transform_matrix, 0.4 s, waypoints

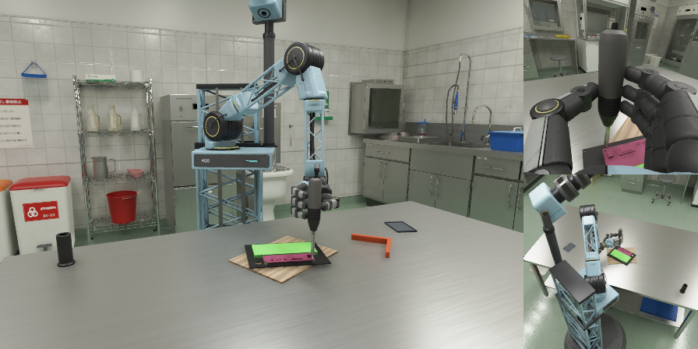R 661 385 180, 100 -6 1, -6 -100 2, 31, tips 0 -29 176, 30 26 177, 0 26 177, -30 25 177. Base. Camera 1651 323 444, -98 -9 -17, -9 100 0
matrix: -0.004 -0.065 0.998 0.661 0.025 -0.998 -0.065 0.385 1.000 0.025 0.005 0.180; gripper: 0.031; thumb: 0.000 -0.029 0.176; index: 0.030 0.026 0.177; middle: 0.000 0.026 0.177; ring: -0.030 0.025 0.177
base: 0.000 0.000 0.000

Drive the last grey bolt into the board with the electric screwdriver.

matrix: -0.005 -0.065 0.998 0.659 0.025 -0.998 -0.065 0.387 1.000 0.025 0.007 0.179; gripper: 0.016; thumb: 0.000 0.000 0.164; index: 0.030 0.012 0.173; middle: 0.000 0.010 0.171; ring: -0.030 0.009 0.172
